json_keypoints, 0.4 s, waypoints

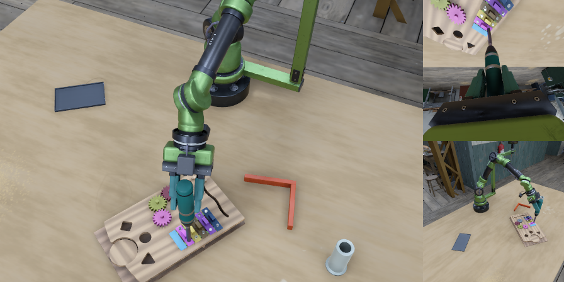R 518 147 194, 54 17 -83, -31 95 0, 37. Camera 936 397 993, -57 -26 -78, -42 91 0
{"arm": {"points": [453.3, 126.8, 293.0, 526.3, 120.0, 193.8, 508.8, 174.2, 193.6]}}

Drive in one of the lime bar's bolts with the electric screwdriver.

{"arm": {"points": [454.9, 127.7, 293.5, 521.7, 138.1, 193.8, 515.5, 157.2, 193.7]}}
